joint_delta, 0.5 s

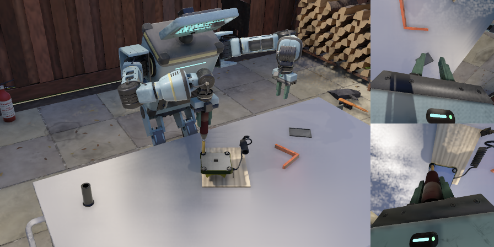R joints 119 30 -79 99 95 -101 -105, 494 -118 261, -1 0 -100, 8 100 0, 36. L joints 134 62 -95 108 -79 97 -35, 467 331 272, 0 0 -100, -99 -15 0, 34. Torso joints 410. Base. Camera 1788 -901 1170, -75 40 -52, 47 88 0

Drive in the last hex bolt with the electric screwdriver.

R493502497503495506499465 L500499500499500500500500 B500500500
